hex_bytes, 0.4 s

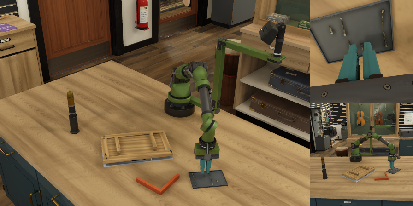R 212 1007 1190, 0 100 0, -100 0 -7, 12. Camera 1051, 0 50 87, 100 0 0

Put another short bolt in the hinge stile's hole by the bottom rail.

84A7F8929809818847DF2
